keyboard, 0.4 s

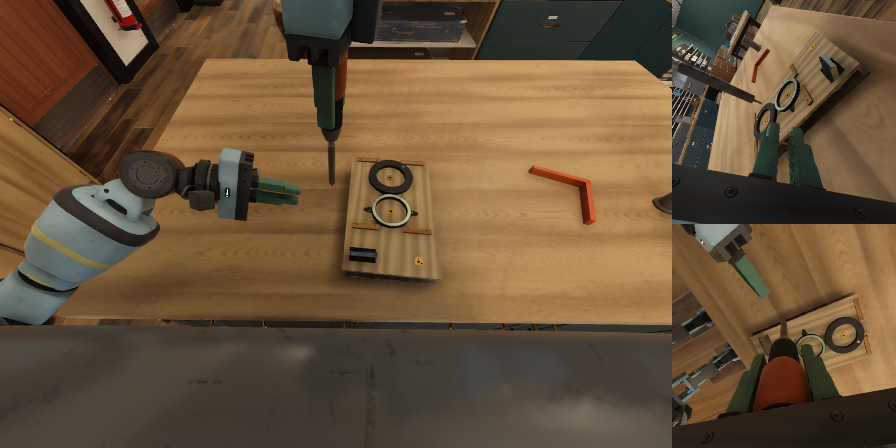R -6 178 279, -1 100 0, 27 0 96, 37. L -80 344 269, 93 35 9, -30 88 -37, 12. Base. Camera 472, 0 86 51, 100 0 0

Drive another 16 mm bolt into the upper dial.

R> f1 x37 L> d31 f7 w6 k32 q7 l9
